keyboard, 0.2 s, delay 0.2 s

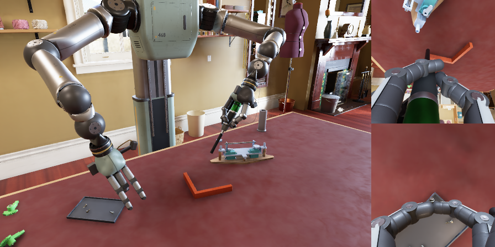R -204 446 629, 24 96 14, 62 -4 -78, 0, tips 0 -8 128, 23 88 139, 0 5 130, -23 88 140. L 162 317 855, -48 80 -35, 56 -3 -83, 22, tips 0 10 145, 23 5 140, 0 -30 149, -23 1 142. Base. Camera 1256, -1 35 94, 100 2 0

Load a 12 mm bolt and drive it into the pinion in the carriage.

R> d11 f4 w10 i3 e2 l3 ring 0 1 -1 L> a37 f8 s23 k2 j4 x15 ring 0 4 -2
